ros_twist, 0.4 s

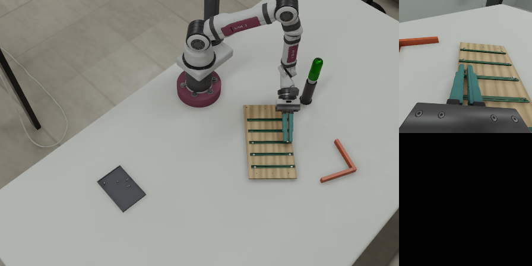R 396 46 41, 62 -64 -46, -71 -70 1, 6. Camera 769 -769 1345, -39 39 -83, 71 71 0

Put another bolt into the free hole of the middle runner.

twist: {linear: {x: 0.005, y: 0.007, z: -0.008}, angular: {x: -0.01, y: -0.01, z: 0.03}}
gripper: {position: 0.000}
